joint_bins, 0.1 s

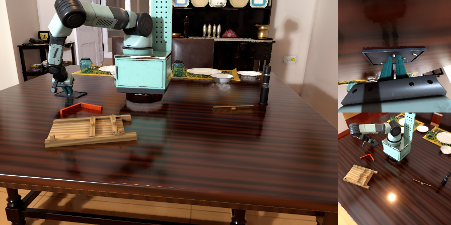R joints 29 77 -44 113 26 24 97, 23 -415 25, -64 -6 -77, 10 -100 0, 12. Camera 1436 313 429, -94 -12 -33, -13 99 1

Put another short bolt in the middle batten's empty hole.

128 129 128 128 128 128 128 33
